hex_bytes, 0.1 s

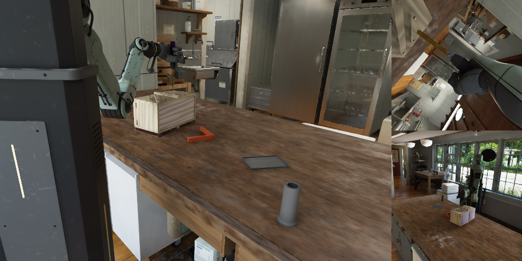R -41 75 1372, 99 7 9, -10 7 99, 0, tips 44 76 123, 27 50 77, 7 48 77, -13 45 71. Base. Camera 425, 1 32 95, 100 -2 0

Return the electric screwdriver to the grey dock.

7C970185283F820803FFF800800800800800800800800800800800800800800800
